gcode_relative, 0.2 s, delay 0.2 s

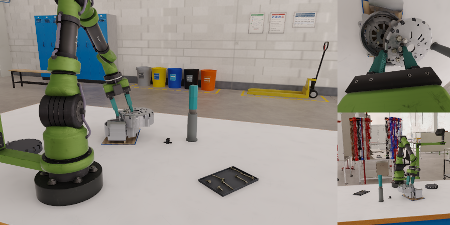R 384 43 118, 16 -21 -97, 58 -77 26, 47. Camera -504 -452 383, 91 31 -26, 33 -94 1

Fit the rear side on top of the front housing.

G91 G1 X-5.8 Y18.8 Z-0.2 A-0.2 B0.1 C0.3 S39.0
